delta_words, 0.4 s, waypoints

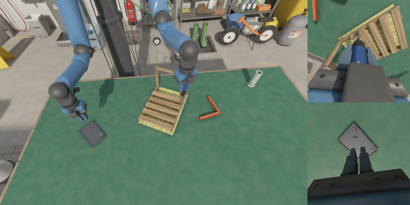R -414 670 392, 1 100 1, 98 -1 21, 11. L 113 581 495, 0 100 2, -91 1 -42, 34. Base. Camera 802, -5 81 58, 100 6 0

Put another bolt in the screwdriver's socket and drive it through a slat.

R left 1 down 25 away 2 ccw 27 L up 1 close 11 B500500500
